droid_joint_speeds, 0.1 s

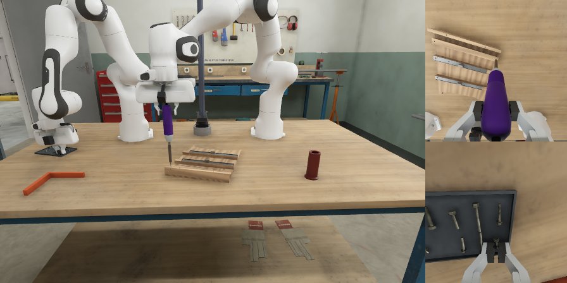R joints -35 19 -8 155 50 11 -76, 283 -633 778, 5 10 -99, 29 95 11, 5. L joints 47 20 3 106 -2 53 51, 472 -122 993, 0 0 -100, 0 -100 0, 34. Camera 1343 5 1186, -94 4 -33, 4 100 0

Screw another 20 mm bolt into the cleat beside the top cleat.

[0.12, 0.06, 0.05, 0.05, 0.07, -0.33, 0.08, 0.91, 0.00, 0.00, 0.00, 0.00, 0.00, 0.00, 0.00, 1.00]
